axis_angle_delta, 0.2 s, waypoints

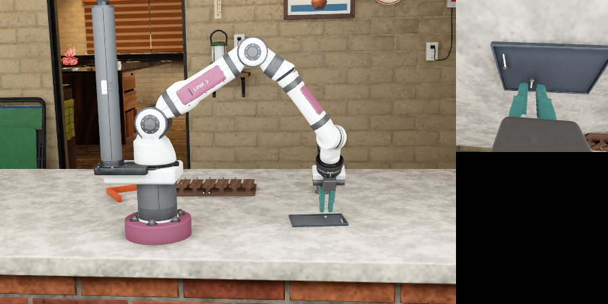R 133 -433 39, 50 2 -87, -4 100 0, 11. Camera -1460 -347 487, 98 11 -18, 11 -99 -2

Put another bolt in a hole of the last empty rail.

position: 0.2 0.0 -0.3; rotation: 0.00 0.00 1.00 0.5
